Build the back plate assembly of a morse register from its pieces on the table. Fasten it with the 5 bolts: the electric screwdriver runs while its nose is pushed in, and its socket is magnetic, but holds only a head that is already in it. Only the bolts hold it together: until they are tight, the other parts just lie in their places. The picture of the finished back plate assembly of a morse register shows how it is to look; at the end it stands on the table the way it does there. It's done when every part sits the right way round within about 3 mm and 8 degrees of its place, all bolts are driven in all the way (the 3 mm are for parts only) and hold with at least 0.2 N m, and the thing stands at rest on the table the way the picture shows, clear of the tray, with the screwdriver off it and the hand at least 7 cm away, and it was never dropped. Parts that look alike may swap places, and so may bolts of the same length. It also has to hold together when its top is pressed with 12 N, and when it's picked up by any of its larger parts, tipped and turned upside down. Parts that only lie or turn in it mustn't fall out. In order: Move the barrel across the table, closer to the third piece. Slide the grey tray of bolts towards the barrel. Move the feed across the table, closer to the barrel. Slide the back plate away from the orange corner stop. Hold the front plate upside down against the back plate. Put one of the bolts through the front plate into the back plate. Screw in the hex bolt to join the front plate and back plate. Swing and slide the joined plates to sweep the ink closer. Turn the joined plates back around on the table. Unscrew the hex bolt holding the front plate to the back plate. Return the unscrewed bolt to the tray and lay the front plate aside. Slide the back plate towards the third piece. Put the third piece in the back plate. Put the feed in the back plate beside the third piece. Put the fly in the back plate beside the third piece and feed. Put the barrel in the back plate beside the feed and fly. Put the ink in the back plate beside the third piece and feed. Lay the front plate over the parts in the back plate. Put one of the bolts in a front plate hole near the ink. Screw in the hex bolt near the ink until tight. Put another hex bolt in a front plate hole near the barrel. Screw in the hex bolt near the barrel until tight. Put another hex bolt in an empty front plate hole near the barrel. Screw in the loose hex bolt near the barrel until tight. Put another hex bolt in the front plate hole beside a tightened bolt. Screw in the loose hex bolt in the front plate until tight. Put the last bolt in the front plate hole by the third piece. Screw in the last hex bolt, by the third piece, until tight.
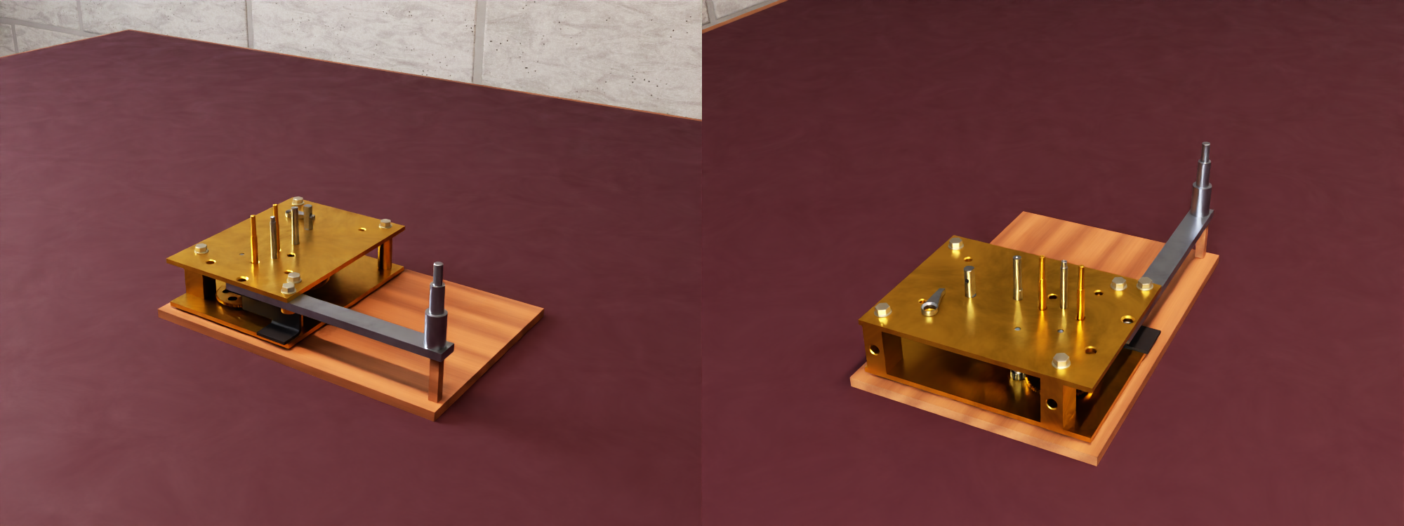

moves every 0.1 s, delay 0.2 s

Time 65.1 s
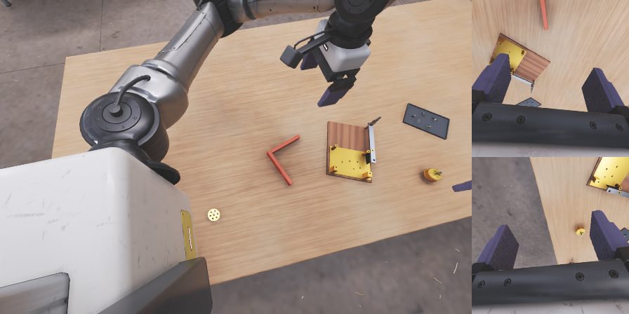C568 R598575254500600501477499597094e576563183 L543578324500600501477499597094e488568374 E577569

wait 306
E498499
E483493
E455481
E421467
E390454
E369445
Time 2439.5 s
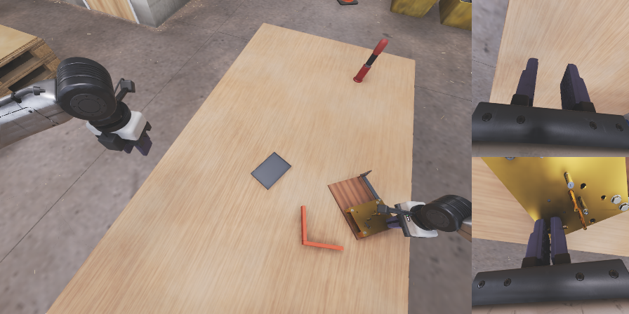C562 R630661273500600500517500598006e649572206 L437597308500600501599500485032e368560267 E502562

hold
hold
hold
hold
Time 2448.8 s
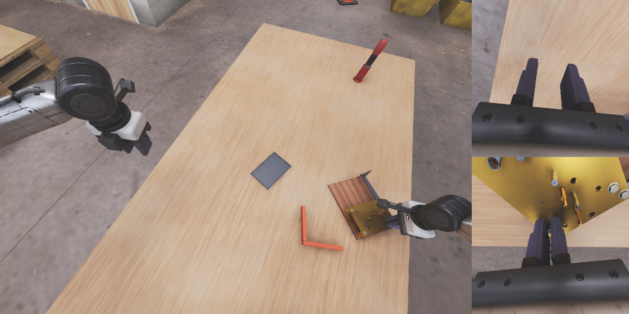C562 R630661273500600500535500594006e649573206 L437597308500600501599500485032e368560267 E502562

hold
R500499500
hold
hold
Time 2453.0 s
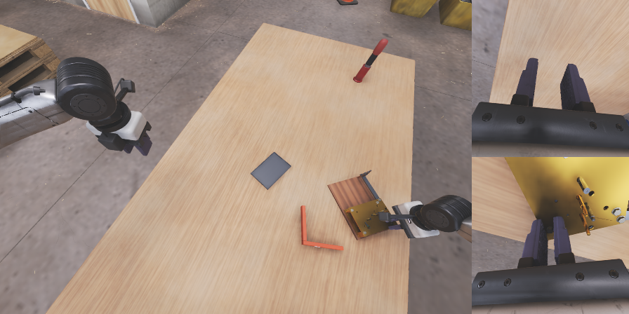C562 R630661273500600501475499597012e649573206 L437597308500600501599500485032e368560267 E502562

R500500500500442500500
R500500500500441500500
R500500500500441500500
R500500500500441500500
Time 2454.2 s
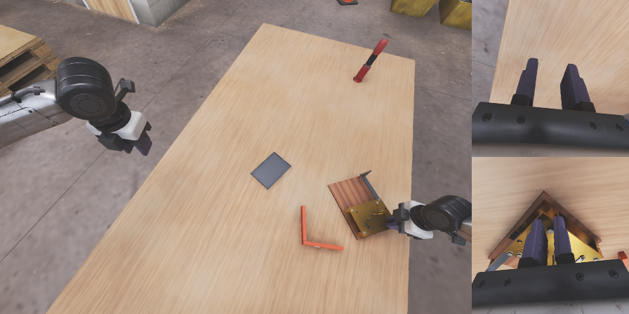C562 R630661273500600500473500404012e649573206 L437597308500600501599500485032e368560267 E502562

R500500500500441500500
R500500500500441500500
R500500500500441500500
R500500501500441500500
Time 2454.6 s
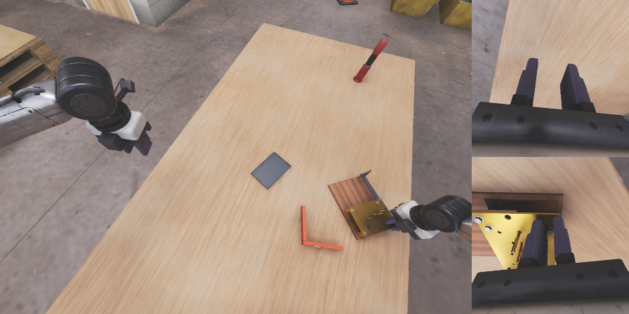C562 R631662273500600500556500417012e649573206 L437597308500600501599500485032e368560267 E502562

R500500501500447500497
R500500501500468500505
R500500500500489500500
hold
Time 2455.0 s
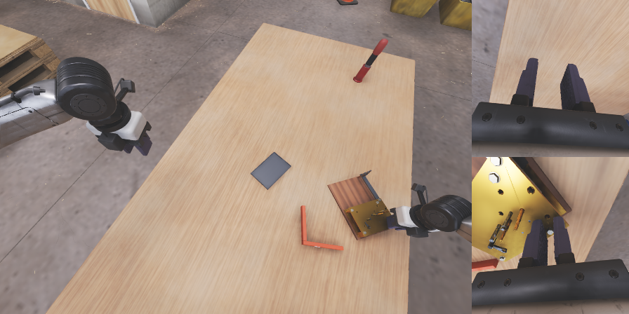C562 R631662273500600500599499487012e649573206 L437597308500600501599500485032e368560267 E502562

R500500500500500500497
hold
hold
hold
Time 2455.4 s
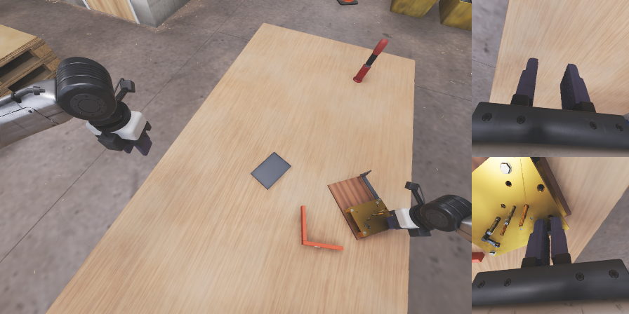C562 R631662273501600500600499497006e649573206 L437597308500600501599500485032e368560267 E502562

R500500500500505500500
R500500500500526500500
R500500500500548500500
R500500500500558500500
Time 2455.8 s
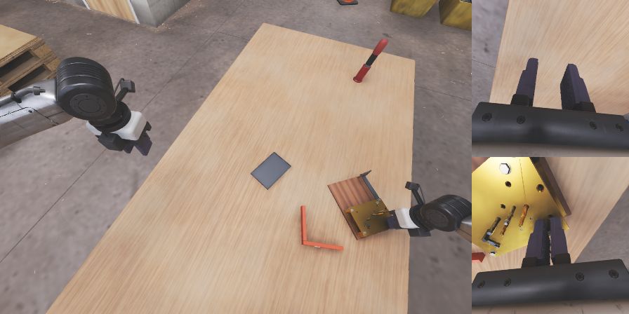C562 R631662273501600500600499494006e649573206 L437597308500600501599500485032e368560267 E502562

R500500500500559500500
R500500500500559500500
R499500500500559500500
R499500500500559500500
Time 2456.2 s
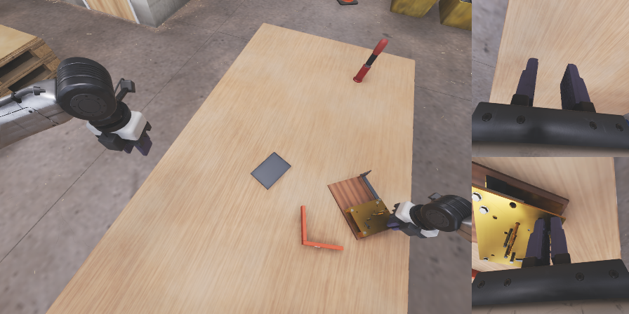C562 R631662273500600500567500426006e649573206 L437597308500600501599500485032e368560267 E502562

R499499501500559500500
R499499501500559500500
R500499501500559500500
R500499501500559500500
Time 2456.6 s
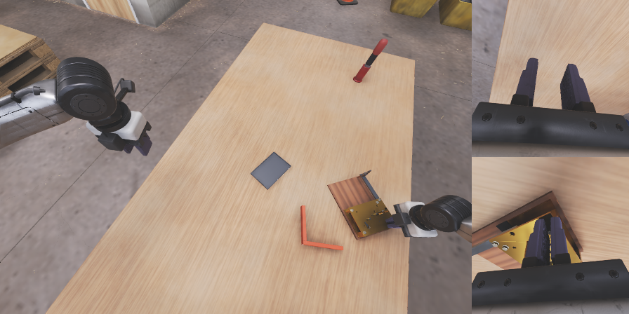C562 R631662273500600499486499401006e649573206 L437597308500600501599500485032e368560267 E502562

R500499501500559500500
R500499501501559500500
R500499501501559500500
R500499501500559500500
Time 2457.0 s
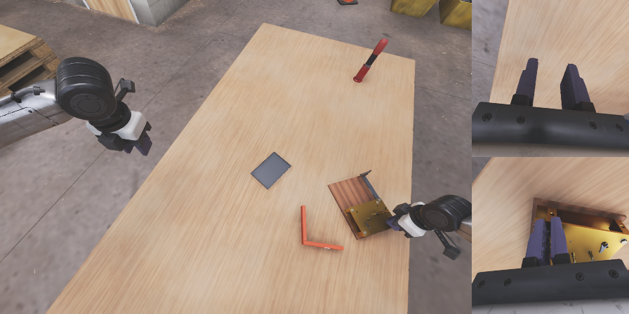C562 R630662273500600499415499447006e649573206 L437597308500600501599500485032e368560267 E502562

R500499501500559500500
R501499501500559500500
R501499501501559500500
R501499501500559500500
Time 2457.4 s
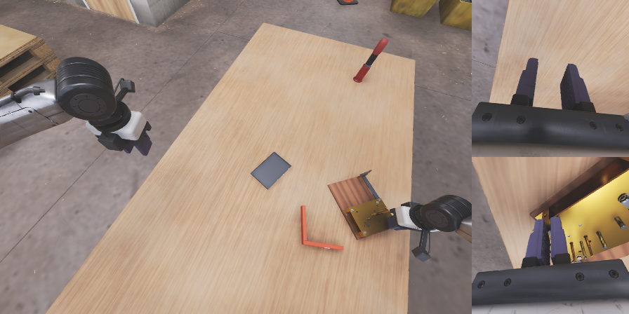C562 R630662273499600500405499531006e649573206 L437597308500600501599500485032e368560267 E502562

R501499501500559500500
R502499501500559499500
R502499500500558499500
R502499500500559499500
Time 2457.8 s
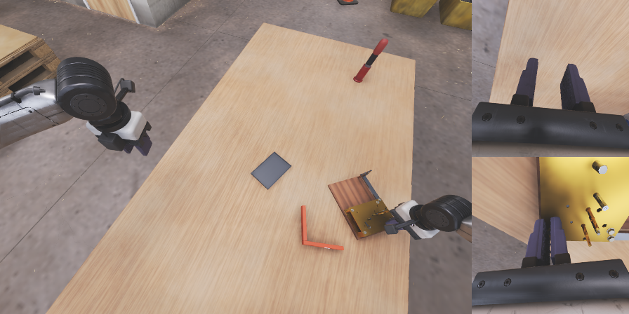C562 R630662273499600500463499593006e649573206 L437597308500600501599500485032e368560267 E502562

R502499500500554500506
R501499500500532500500
R501499500500511499500
hold
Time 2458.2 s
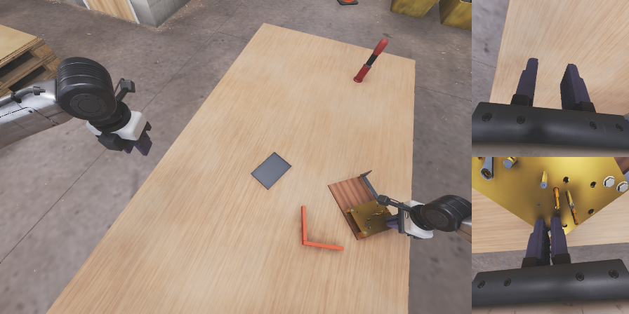C562 R630662274500600501544500590006e649573206 L437597308500600501599500485032e368560267 E502562

hold
hold
hold
hold
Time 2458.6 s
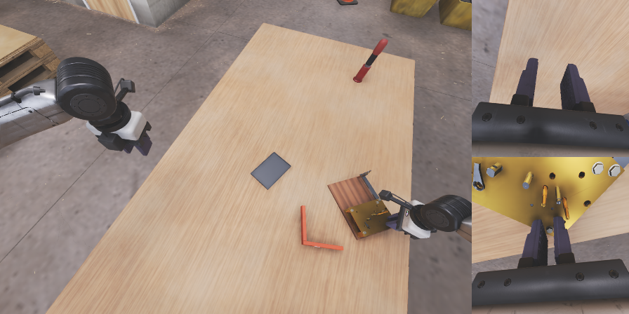C562 R630661274501600501553499585012e649573206 L437597308500600501599500485032e368560267 E502562

hold
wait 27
R500500500500495500500
R501500500500474500500
R501500500500452500500
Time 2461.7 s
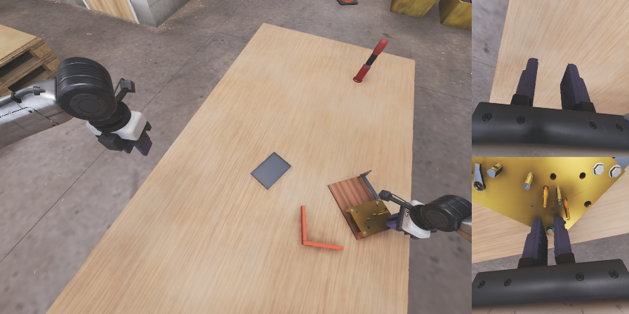C562 R630661274501600501552499585012e649573206 L437597308500600501599500485032e368560267 E502562

R500500500500442500500
R499500500500441500500
R499500500500441500500
R500500500500441500500
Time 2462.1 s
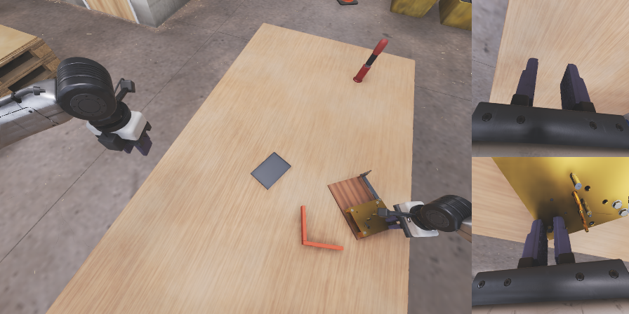C562 R630661273500600501486499599012e649573206 L437597308500600501599500485032e368560267 E502562

R501500500500441500500
R501500500500441500500
R500500500500441500500
R500500500499441500500
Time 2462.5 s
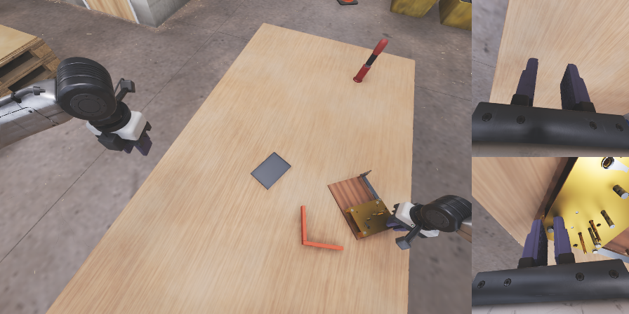C562 R630661273500600501415499553012e649573206 L437597308500600501599500485032e368560267 E502562

R500500500499442500500
R500500500500441500500
R500500500500441500500
R500500500500441500500
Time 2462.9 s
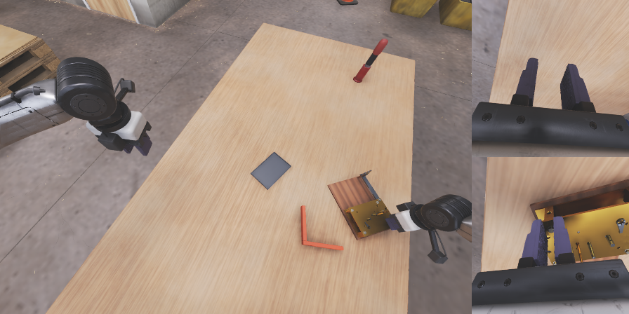C562 R630661273499600500405499470012e649573206 L437597308500600501599500485032e368560267 E502562

R499501500500441500500
R499501500500441500500
R500501500500441500500
R500500500500441500500
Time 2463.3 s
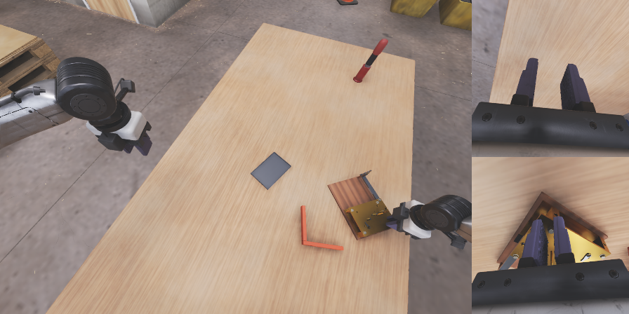C562 R630662273500600499462499407012e649573206 L437597308500600501599500485032e368560267 E502562

R500500500500441500500
R500499500500441500500
R501500500500441500500
R500500500500441500500
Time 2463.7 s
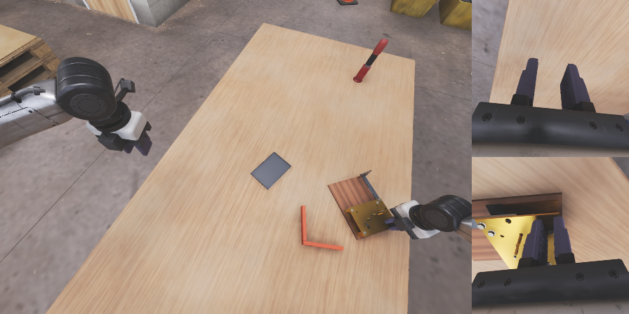C562 R631662273500600499547499412012e649573206 L437597308500600501599500485032e368560267 E502562

R500500500500441500500
R500499500500447500497
R500500500500468500497
R500500500500489500497
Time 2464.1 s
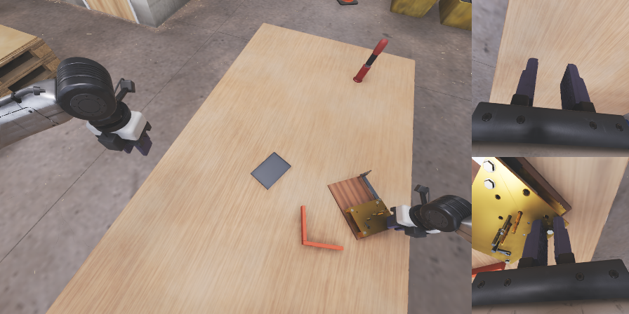C562 R631662273501600500598499478012e649573206 L437597308500600501599500485032e368560267 E502562

R500500500500499501497
R500500500500500500497
R500500500500500500500
hold
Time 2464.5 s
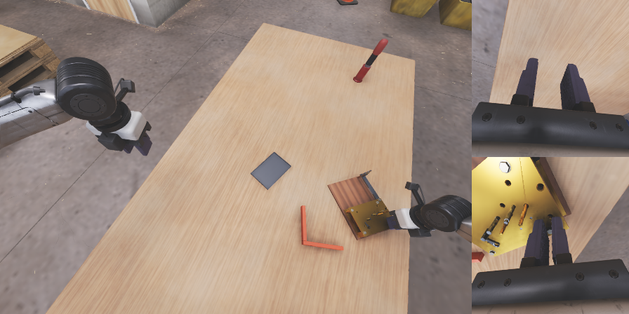C562 R631662273500600500600500497007e649573206 L437597308500600501599500485032e368560267 E502562

hold
R500500500500506500500
R501500500500527500500
R501500500500547500500
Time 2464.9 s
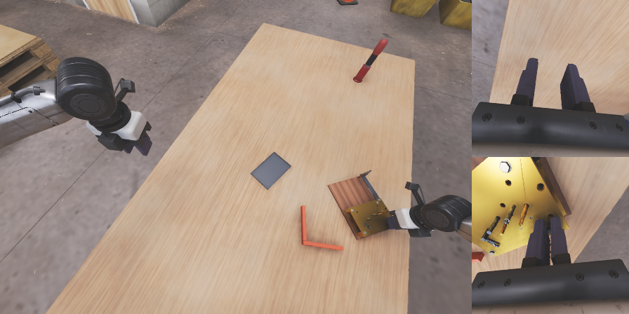C562 R631662273500600500600500496006e649573206 L437597308500600501599500485032e368560267 E502562

R501500500500557500500
R500500500500559499500
R500500500500559499500
R501500500500559500500
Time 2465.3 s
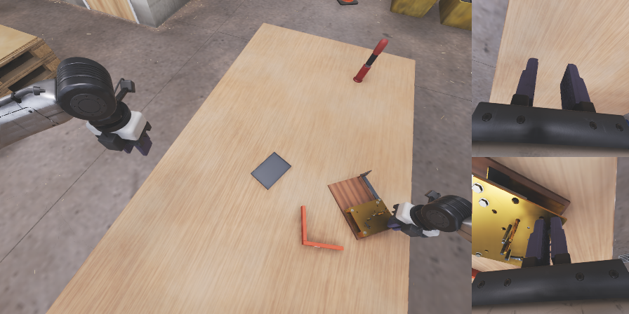C562 R631662273500600500575500433006e649573206 L437597308500600501599500485032e368560267 E502562

R501500500500559500500
R501500500500559500500
R501500501500559500500
R501500501500559500500
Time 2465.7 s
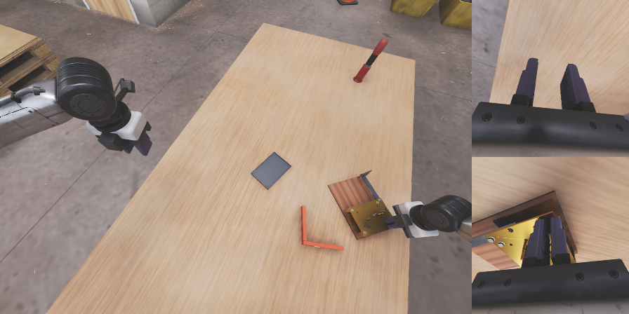C562 R631662273500600500497500400006e649573206 L437597308500600501599500485032e368560267 E502562

R500500501500559500500
R500500501500559500500
R500500501500559500500
R500500501500559500500
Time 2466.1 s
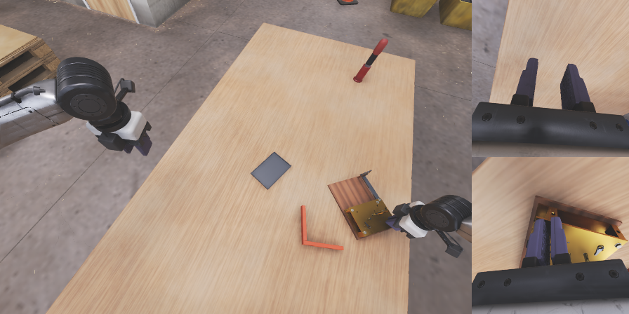C562 R630662273499600500421499438006e649573206 L437597308500600501599500485032e368560267 E502562

R501500501500559500500
R501500501500559500500
R501499501500559500500
R501499501500559499500
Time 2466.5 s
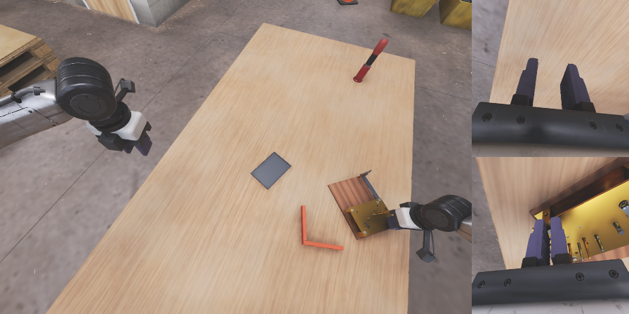C562 R630662273499600500402499521006e649573206 L437597308500600501599500485032e368560267 E502562

R501499501500559499500
R501499501501559500500
R501499501501559500500
R501499501500559500500
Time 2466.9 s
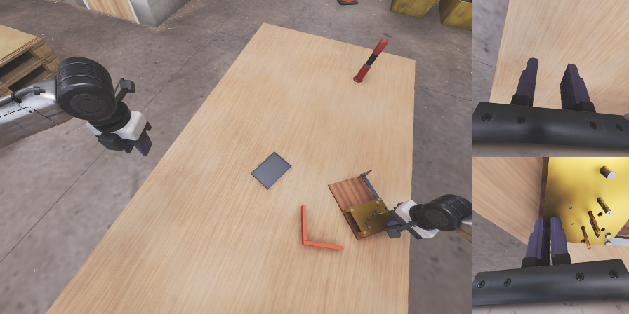C562 R630662273500600500453500588006e649574206 L437597308500600501599500485032e368560267 E502562

R501499501500559500500
R501499501500553499506
R501499501500532499500
hold
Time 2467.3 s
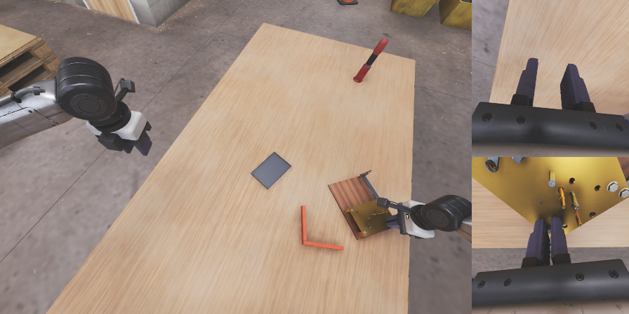C562 R630662274500600500537500593006e649574206 L437597308500600501599500485032e368560267 E502562

hold
R500500500500500500500
hold
hold
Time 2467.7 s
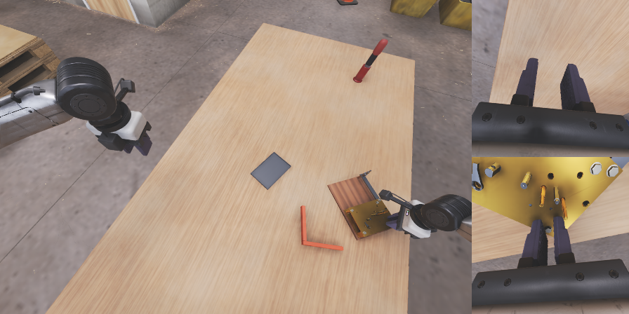C562 R631661274500600500553499585012e649574206 L437597308500600501599500485032e368560267 E502562

hold
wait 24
R500500500500485500500
R500500499500461500500
R499501499500446500500
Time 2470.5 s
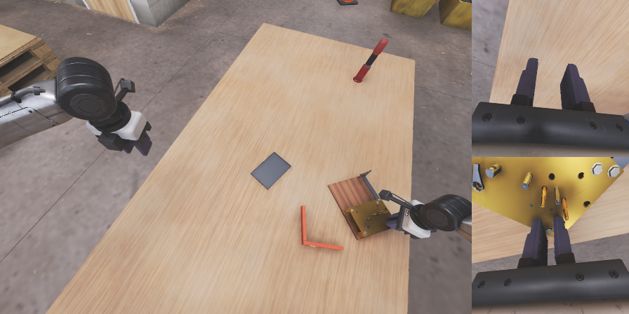C562 R631661274500600500553499585012e649574206 L437597308500600501599500485032e368560267 E502562

R500501500500442500500
R500501500500441500500
R500500500500441500500
R500500500500441500500
